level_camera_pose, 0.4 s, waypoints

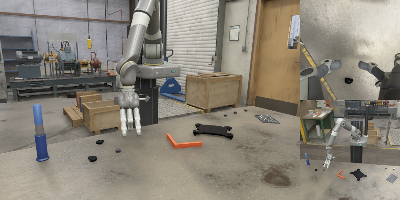R -98 360 985, 1 100 -4, 18 -4 -98, 44, tips 0 -35 158, 30 125 157, 0 33 160, -30 123 159. Base. Camera 426, 0 22 98, 100 0 0
R476590496501600496518496402044t500500500i500500500m500500500r500500500 B500500500

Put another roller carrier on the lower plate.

R441594492498600495470495405045r500502498
